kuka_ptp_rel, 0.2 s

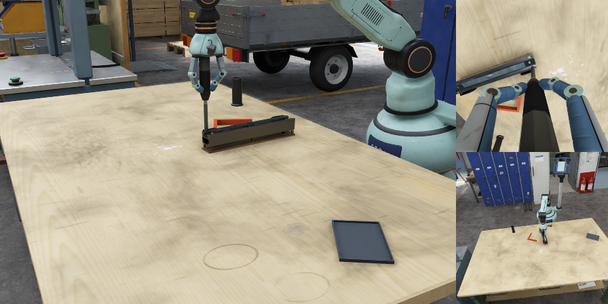R joints 13 36 54 3 78 31, 597 -137 187, 2 0 -100, 71 -71 1, 23, tips 0 -17 145, 22 9 146, -15 10 145. Torso joints 155. Base. Camera 1170 1116 489, -43 -84 -34, -89 46 -1

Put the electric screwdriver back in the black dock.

PTP_REL {A1 0.04, A2 -0.12, A3 -0.08, A4 0.01, A5 0.18, A6 -0.03}
GRIP(8.4)
